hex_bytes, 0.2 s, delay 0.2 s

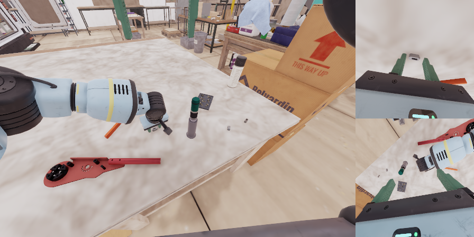R -35 47 280, 0 100 0, -100 0 -8, 110. L -117 458 374, -18 94 29, -86 -1 -51, 44. Base. Head -4 46. Camera 481, 0 72 69, 100 0 0

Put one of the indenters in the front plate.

8008008008008008000007A57FE71F80984C95A96D800800800800800
